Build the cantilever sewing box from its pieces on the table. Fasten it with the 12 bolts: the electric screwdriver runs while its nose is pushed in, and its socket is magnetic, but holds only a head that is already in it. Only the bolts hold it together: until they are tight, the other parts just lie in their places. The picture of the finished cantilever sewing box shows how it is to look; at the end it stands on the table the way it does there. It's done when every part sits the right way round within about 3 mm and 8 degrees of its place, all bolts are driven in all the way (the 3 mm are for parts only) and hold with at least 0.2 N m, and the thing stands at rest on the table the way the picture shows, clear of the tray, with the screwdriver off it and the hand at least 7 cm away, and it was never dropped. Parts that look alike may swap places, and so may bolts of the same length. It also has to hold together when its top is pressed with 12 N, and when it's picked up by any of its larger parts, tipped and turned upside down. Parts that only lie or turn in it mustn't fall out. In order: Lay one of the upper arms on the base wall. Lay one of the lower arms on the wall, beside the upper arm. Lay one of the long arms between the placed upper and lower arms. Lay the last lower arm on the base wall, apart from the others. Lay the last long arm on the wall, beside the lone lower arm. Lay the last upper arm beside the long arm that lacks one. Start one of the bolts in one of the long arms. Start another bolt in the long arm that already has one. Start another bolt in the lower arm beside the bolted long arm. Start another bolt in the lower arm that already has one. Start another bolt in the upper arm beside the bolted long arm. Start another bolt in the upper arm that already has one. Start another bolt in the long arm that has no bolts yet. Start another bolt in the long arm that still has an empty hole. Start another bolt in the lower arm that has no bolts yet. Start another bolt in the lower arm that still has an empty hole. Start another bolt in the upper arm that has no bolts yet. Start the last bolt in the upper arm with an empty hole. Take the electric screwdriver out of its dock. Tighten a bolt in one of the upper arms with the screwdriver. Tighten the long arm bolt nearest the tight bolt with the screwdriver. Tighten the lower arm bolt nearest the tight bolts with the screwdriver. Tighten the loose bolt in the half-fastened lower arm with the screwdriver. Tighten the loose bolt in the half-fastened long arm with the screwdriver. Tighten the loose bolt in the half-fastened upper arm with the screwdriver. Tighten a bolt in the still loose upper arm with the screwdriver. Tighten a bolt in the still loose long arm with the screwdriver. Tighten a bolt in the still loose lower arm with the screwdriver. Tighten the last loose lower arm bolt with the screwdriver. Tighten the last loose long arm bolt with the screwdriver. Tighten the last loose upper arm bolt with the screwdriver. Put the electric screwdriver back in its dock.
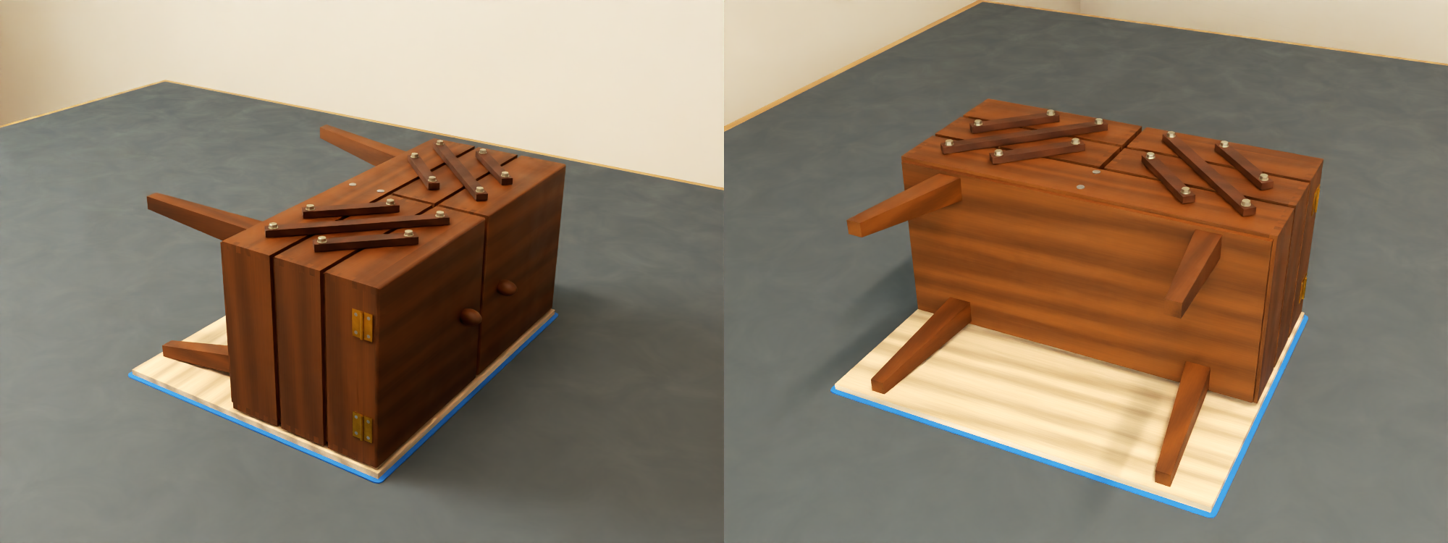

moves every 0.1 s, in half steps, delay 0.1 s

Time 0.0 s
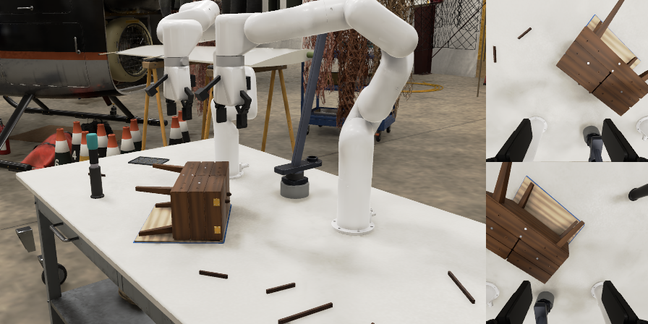C516 R451586674500600500442500581089e479522777 L493581618500600500442500581089e600523618

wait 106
R501500498500504500460 L501502496500496500460
R501500496498510499460 L500510487500488500460
R504502493495522496460 L500520472500476500460
R504504488492538494460 L497534453500460500500
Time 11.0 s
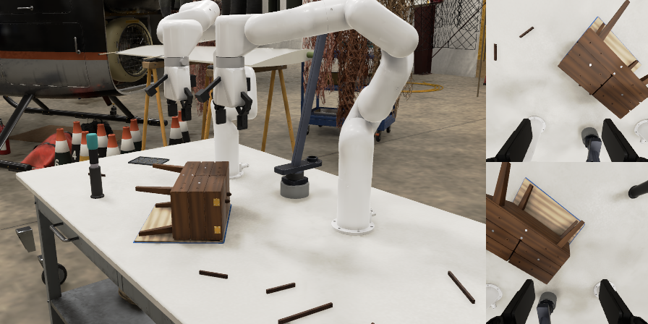C516 R451586673501600499446501584079e479522776 L493583617500600500437500578087e600523619

R508504484490550490460 L497544438500446500460
R508504481490558487460 L497552431500438500460
R508504481491560485464 L496552429500436500460
R509504479491564485500 L495560427500434500464
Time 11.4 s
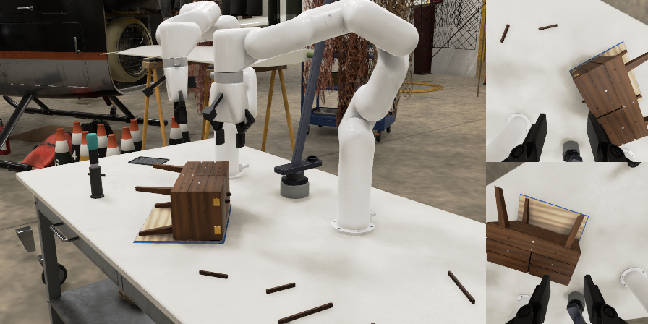C516 R453587669507599492481510598042e480522777 L492592604500600500412500547051e598522620

R508504478493564484500 L495560427499432502500
R509504479494562482500 L496558429499434502500
R506504479494562479500 L496556429499434502500
R506504479495560478500 L494554431499434502500
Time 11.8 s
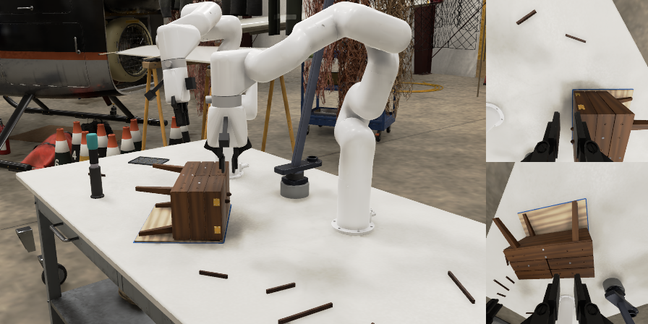C516 R455588665513598482529513595020e482522776 L491604588500600500400500500019e591521622

R506504479496560476500 L492552431499434502500
R508504478497560475500 L493554430500434500500
R508504478497560475500 L494552428499434502500
R508504478499558473500 L494554428499434502500
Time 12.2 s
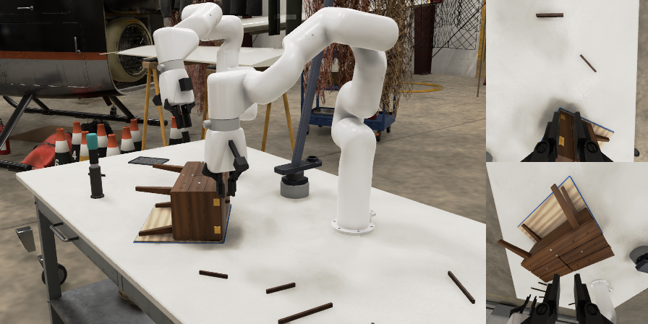C516 R456589660520594473568507573020e483522776 L490616574500600501412501453019e581520621

R509504479500558472500 L494556428499434502500
R509502479501558470500 L495560427499434502500
R508504481502556468500 L494562431499438502500
R508504481504556467500 L496566442499448502500
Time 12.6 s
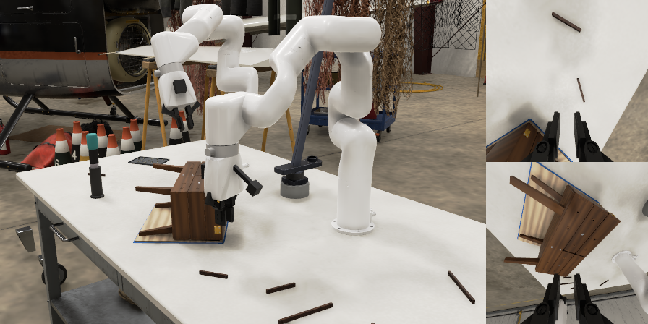C516 R458589656526590464592489538020e484522775 L489628558500600500443500418019e567522618

R508504478505556465500 L496566458499462502500
R509504476506552464500 L496556479499480502500
R505506478506552464500 L499546494
R506504479506552464500 L497530503
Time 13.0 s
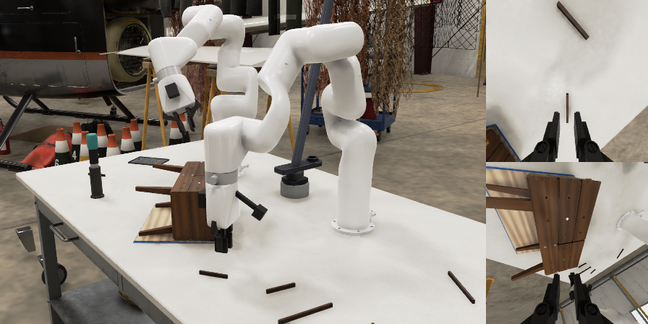C516 R459591651532584457593464499020e485521773 L488641551500600500465500406019e555526614

R506504479509552461500 L499516502
R505506481510550459500 L499504502
R505504481509548461500
R508502481509544464500
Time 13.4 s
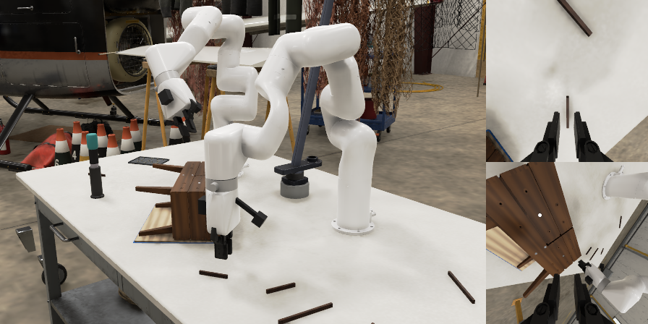C516 R460591647537577449572441464020e485521771 L488644551500600500464500407019e553527613

R507502485509536466500
R504502488507528472500
R504502493505520481500
R504500495502512488500
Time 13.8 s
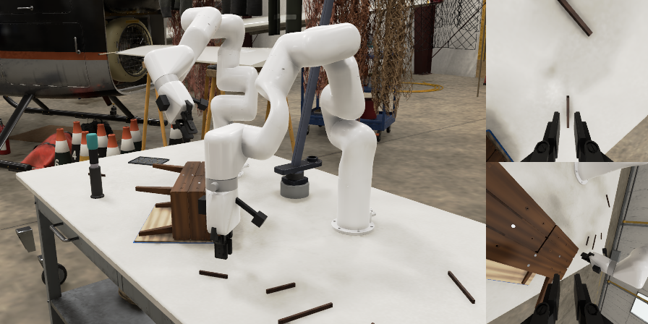C516 R462592644541572444546431445020e484521769 L488644551499600500464500407019e553527613

R501500498499506494500
hold
R500500500500500500500
hold
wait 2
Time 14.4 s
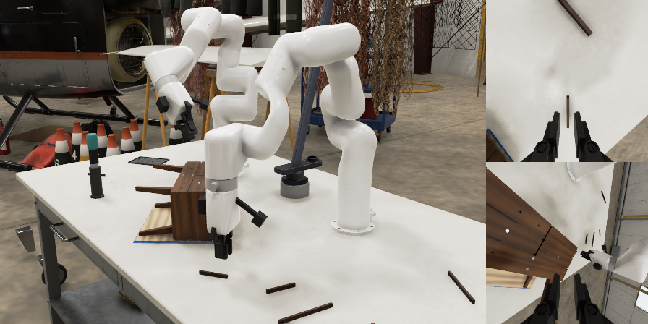C516 R462592644541571442541429443020e484521769 L488644551499600500464500407019e553527613

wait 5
L500504500
L503514500
L505528497
L509540495
L509544495
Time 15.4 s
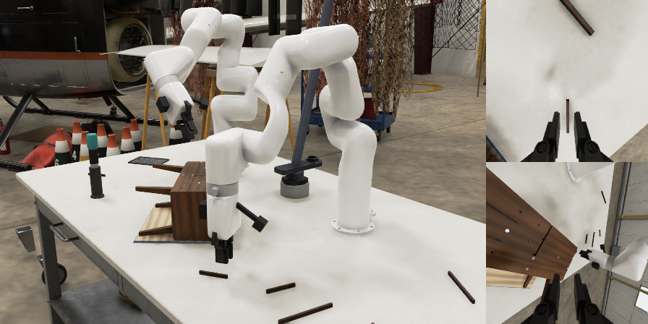C516 R462592644541571442541429443020e484521769 L489648551499600500464500407019e552527612

L507538495
L503530497
L501524498
L501518498
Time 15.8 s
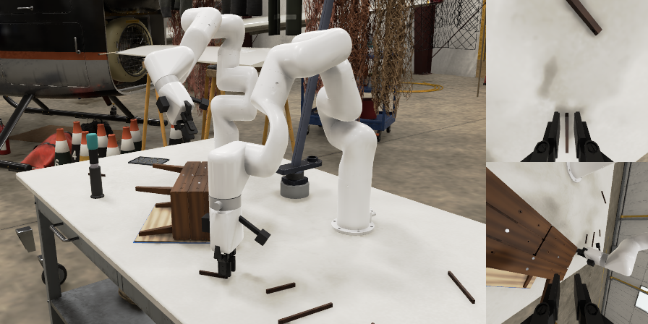C516 R462592644541571442541429443020e484521769 L490655550500600500464500407019e547530610

L501512498e487506503
L500508500
hold
hold
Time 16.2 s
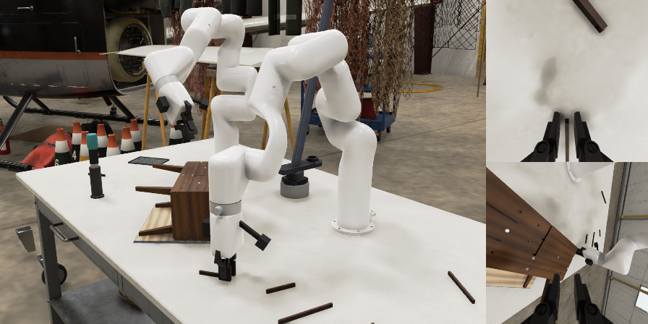C516 R462592644541571442541429443020e484521769 L490658550499600500464500407019e545531610

L500500500500500500480
hold
hold
hold
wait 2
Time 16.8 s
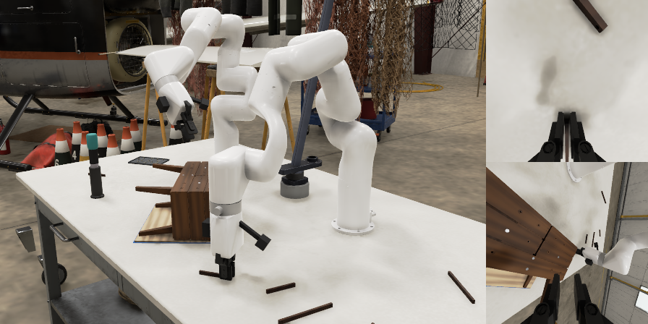C516 R462592644541571442541429443020e484521769 L490658550499600500464500407005e545531610

hold
hold
hold
hold
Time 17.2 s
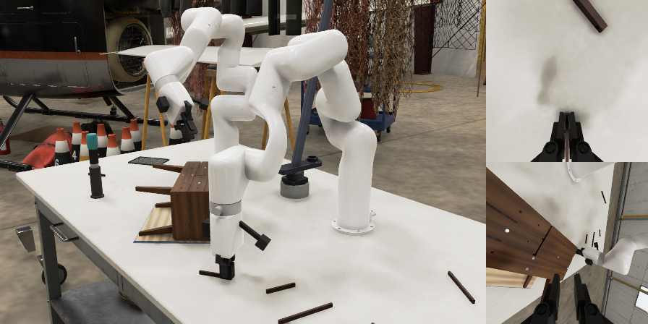C516 R462592644541571442541429443020e484521769 L490658550499600500464500407005e545531610

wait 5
L500490500
L500476500
L499454502
L500442510503498500500
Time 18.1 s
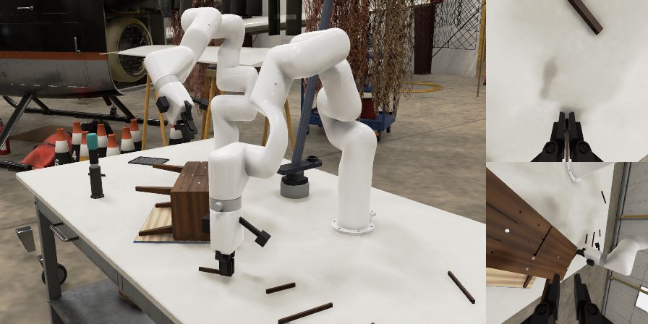C516 R462592644541571442541429443020e484521769 L490654550499600500464499407005e547530611

L496434527507490504500
L494436552512482507500
L492438573518476510500
L492438586522470511500
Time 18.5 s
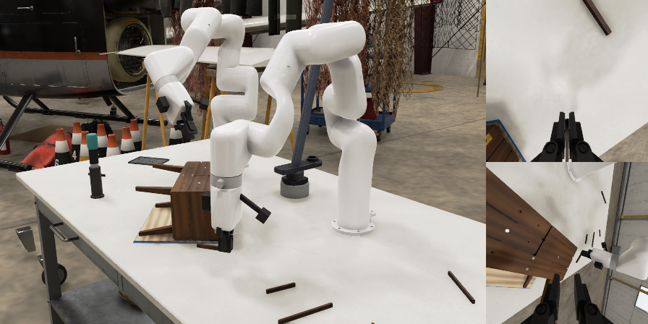C516 R462592643541571442541429443020e484521769 L489641558495600505473504404005e557525614

L492440592525468510500
L491442593528468510500
L491440596529466508500
L492440599529466508500
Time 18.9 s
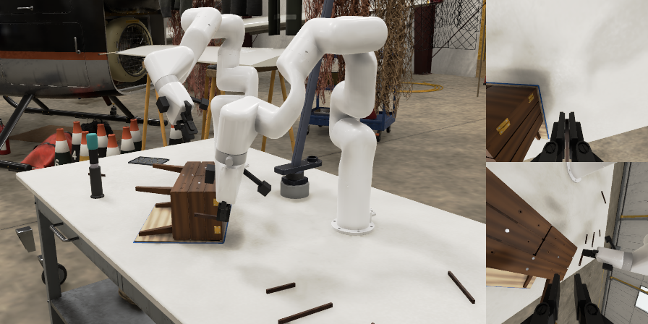C516 R462592643541571442541429443020e484521769 L488628576484597521495520402005e572521619

L493440600531468507500
L492442599530470504500
L492440599533470504500
L494442593532472502500
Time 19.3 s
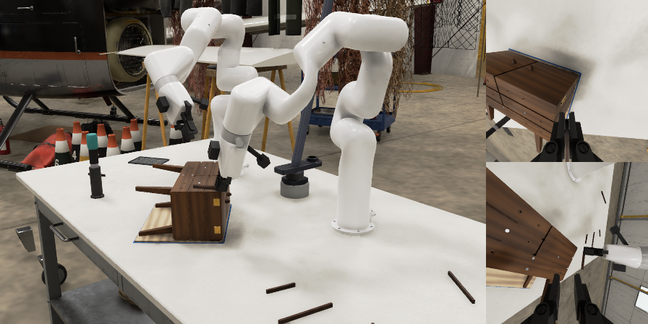C516 R462592644541571442541429443020e484521769 L486616597474590535516540410005e587520622

L494440593534472502500
L491438596533472501500
L490444595534474499500
L485446594531478500500e541512497
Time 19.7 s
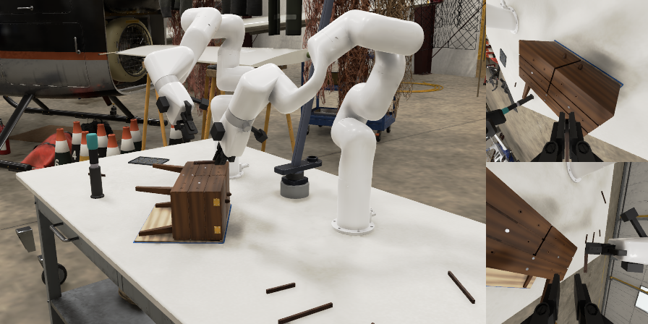C516 R462592644541571442541429443020e484521769 L484603617464580549533560427005e599522625

L479462589526484500500
L470476581518488500500
L468494564511494499500
L469504547
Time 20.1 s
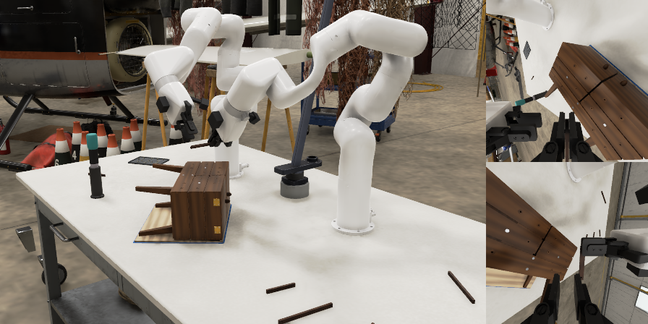C516 R462592644541571443541429443020e484521769 L479596635459571557541570442005e604524624

L477508528
L485506516
L493500505
hold
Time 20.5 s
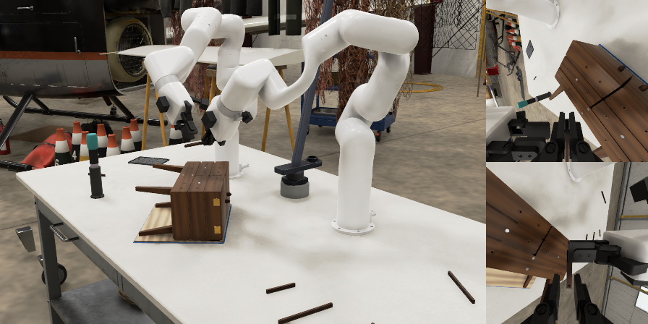C516 R462592644541571443541429443020e484521769 L475597641459571557541571443005e600523624

L498500499
hold
hold
hold
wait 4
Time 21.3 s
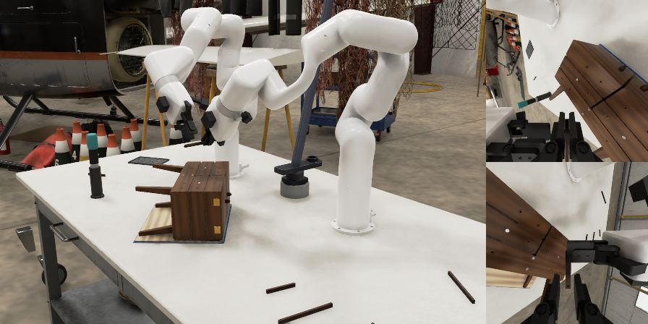C516 R462592644541571442541429443020e484521769 L475597641459571557541571442005e599522624

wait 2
R504502495
R508510491
R511514486
R510516485
R510514488
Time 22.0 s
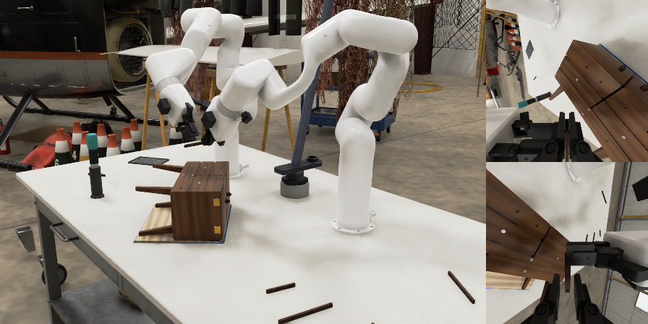C516 R463594642541571443541429443020e484520767 L475597641459571557541571442005e599522624

R508514491501500498500
R506510492
R506510492
R504506495
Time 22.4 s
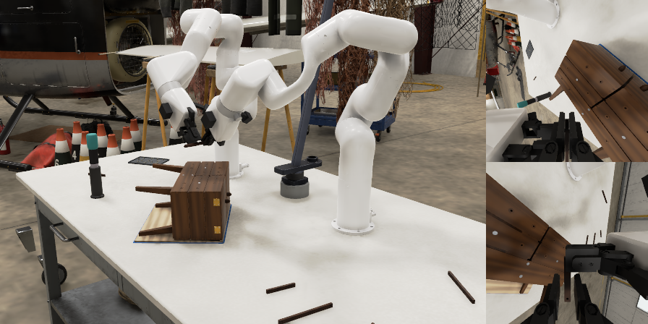C516 R465596639542571443541429442020e483520764 L475597641459571557541571442005e599522624

hold
hold
R500500500500502500480
hold
hold
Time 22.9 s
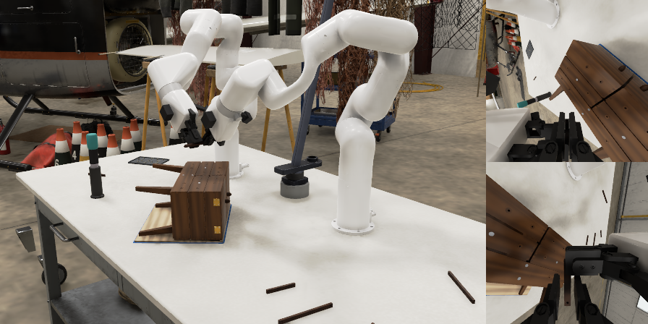C516 R465597639542571443540429442020e483520763 L475597641459571557541571442005e599522624

hold
hold
L500500500500498500500
hold
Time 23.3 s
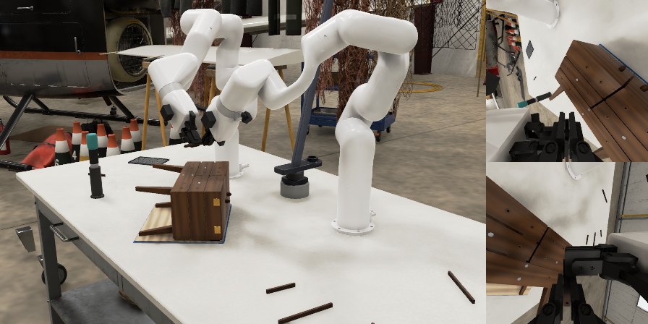C516 R466597639541571443540429442009e483520763 L475597641459571557541571442005e599522624

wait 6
L500500500500500500514
hold
hold
hold
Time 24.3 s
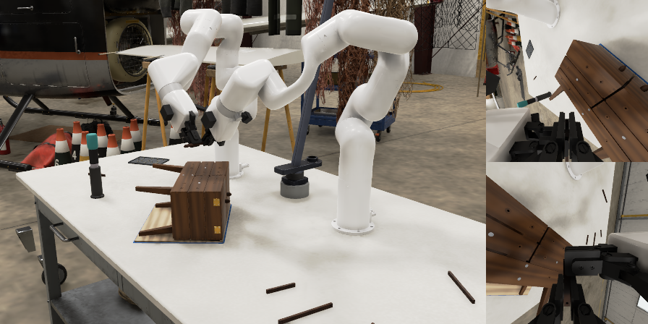C516 R465597639541571443540429442008e483520763 L475597641458571557541571443005e599522624

hold
hold
hold
L505492494
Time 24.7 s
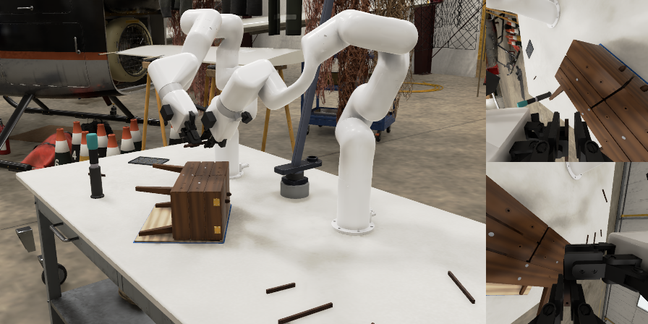C516 R465597639541571443540429442008e483520763 L475597641458571557541571443020e599522624

L511482486
L519472467498500499500
L530470450497502497500
R500502497503498505500 L542482426491502495500
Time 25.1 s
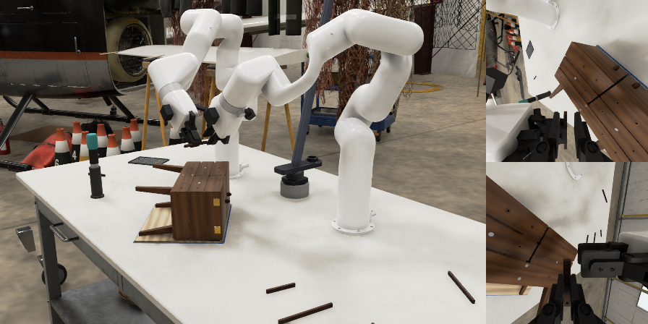C516 R465597639541571443540429442008e483520763 L478593637459571557542570442020e602523624

R499506492510498510500 L548510415485502493500
R500512484522496518500 L549534411482504490500
R498522477534494528500 L550542404480504489500
R498528470542492537500 L546542406479506488500
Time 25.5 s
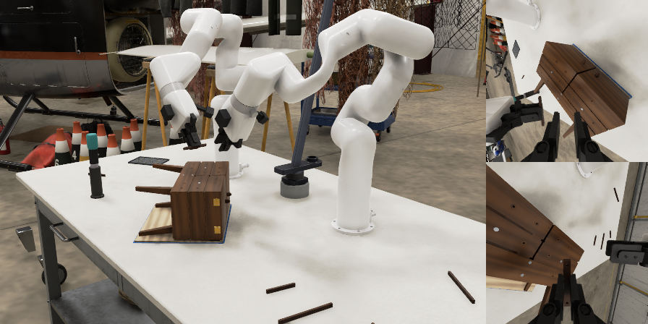C516 R465599637536580452548440436008e483520760 L488596619463579549543562434020e607525627

R497532469547492541500 L545546407480506486500
R495532468550490540500 L544546405479504488500
R496532471547492538500 L546544406479504488500
R496532476536494529500 L546540409479506488500
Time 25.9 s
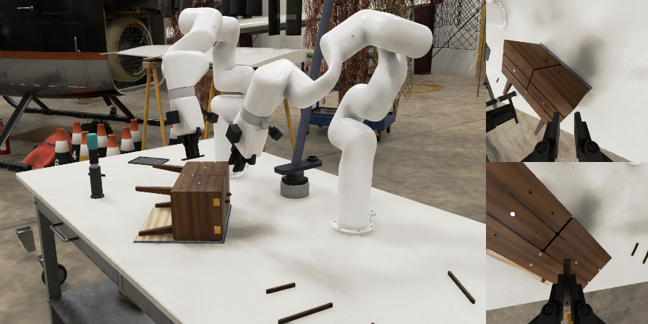C516 R464606630513598484564479426008e481522744 L497605599471588538545548425020e604524628

R500534482525494520500 L550542410480506486500
R498530490517496511500 L552540408480504486500
R503522497 L550542407482504488500
R500510500 L547542404480506489500
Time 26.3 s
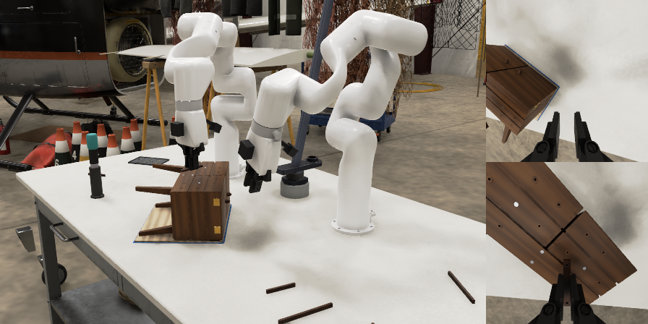C516 R464612627500600501568500426008e479526731 L508614580480594527546533418020e599522628

L545544407479506488500
L543544409480504486500
R500500500 L545546407480504486500
L546546406480504486500
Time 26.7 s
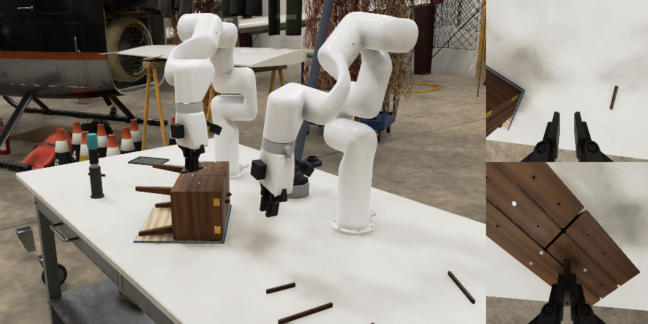C516 R464613627500600500568500426008e479526730 L518623560489598515545518413020e591521625

L545544407480506489500
L537548419483504489500
L530554434485504490500
L516556461
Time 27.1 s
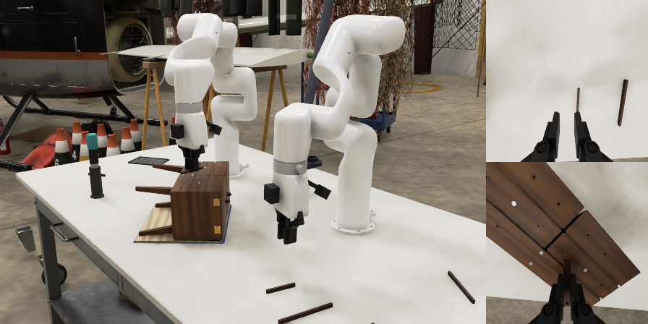C516 R464613627500600500568500426008e479526730 L526633542498600503543504410020e581520619

L510556482494500498500
L501544496
L499528502
L498512499
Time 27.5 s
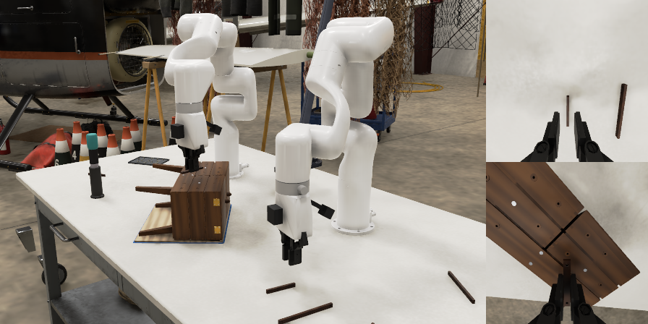C516 R464613627500600500568500426008e479527730 L528643538500600500542500409020e572522614

hold
hold
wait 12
R500504500 L502504501
R501514498 L503514503
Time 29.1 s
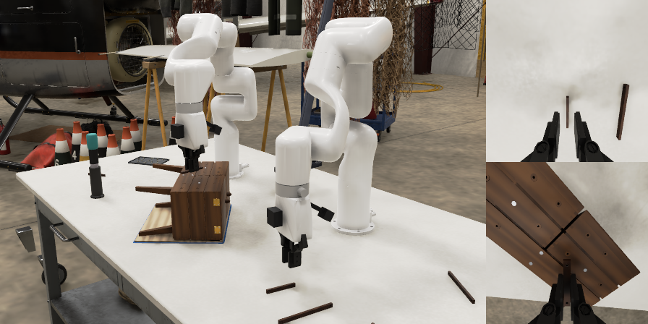C516 R464613627500600500568500426008e479527730 L528644538500600499543500409020e571522613

R501522498 L507528504
R501524498 L509540502500502500500
R501518498499502502500 L510544500
R502518501 L507540504
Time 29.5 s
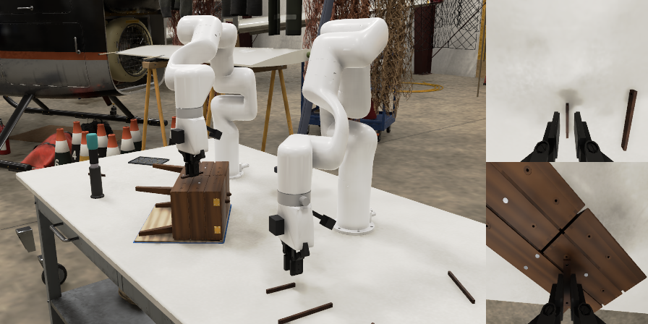C516 R464617627500600500567500426008e479527729 L529650539500600500542500409020e568523611

R502512501 L504528501
R498508499 L500522503
L502518501
R497504500 L500512500
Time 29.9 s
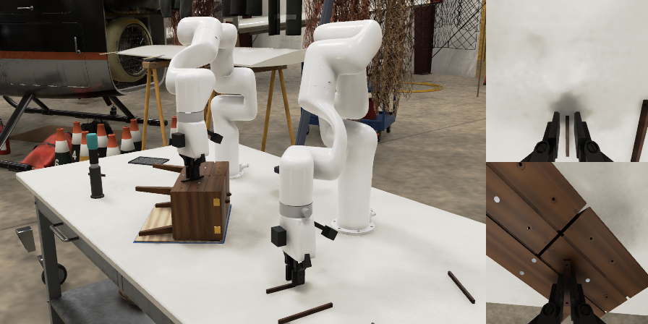C516 R464620627500600500567500426008e479527728 L530656540500600500542500409020e563524608

L501508498
R500502500
hold
R500500500500500500514 L500500500500500500480
R500500500500500500512
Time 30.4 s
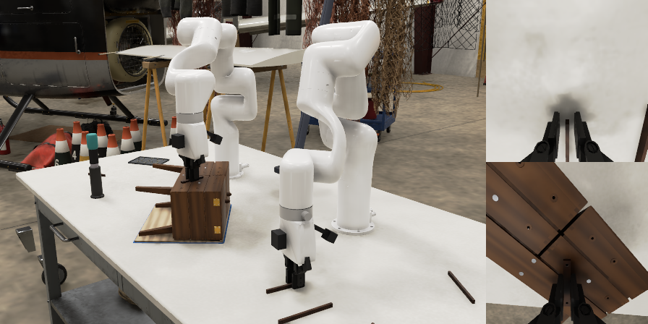C516 R464620627500600500567500426008e479527728 L530658539500600499542500409020e562525607

hold
hold
hold
hold
